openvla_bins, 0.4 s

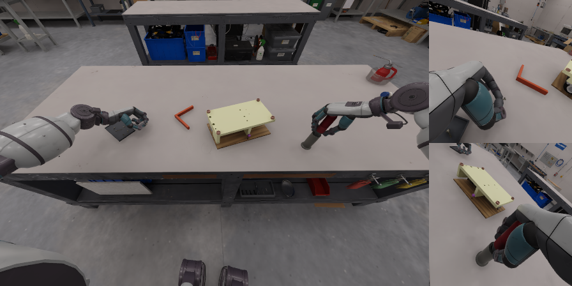R 468 -60 626, -5 56 83, -70 -61 37, 24, tips 22 35 153, 34 79 155, 9 79 154. L -366 -96 770, 73 51 45, -17 78 -61, 0, tips 24 -49 133, 28 -64 135, 9 -55 82. Base. Head 8 54. Camera 599, 0 -59 -81

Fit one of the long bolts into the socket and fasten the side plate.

126 96 82 128 128 128 19 128 128 128 128 128 128 128 128 128 128 128 128 128 128 128 0 128 128 128 128 128 128 128 128 128 128 128 128 128 128
